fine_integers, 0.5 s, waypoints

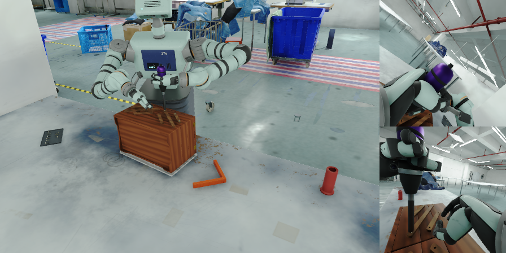R 629 80 235, -1 69 -72, 92 28 26, 5, tips 15 27 90, 15 52 92, 6 37 62. L 572 75 354, -33 -94 6, -94 33 2, 0, tips 10 -35 97, 17 -28 98, 5 -37 69. Base. Camera 1683 390 750, -86 -13 -49, -13 99 -4
62938,8023,23460,-14280,-21446,-8558,481,1525,2705,9037,1507,5226,9164,568,3666,6237,57208,7453,35359,9295,-12881,9685,0,1029,-3498,9682,1687,-2757,9780,483,-3688,6912,0,0,0

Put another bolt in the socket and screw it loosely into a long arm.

62928,8037,23480,-14279,-21448,-8559,442,1527,2704,9037,1507,5229,9159,568,3666,6246,57270,7466,35602,9296,-12841,9692,0,2585,-5265,8937,2094,-817,8262,506,-3628,6199,2,-13,1
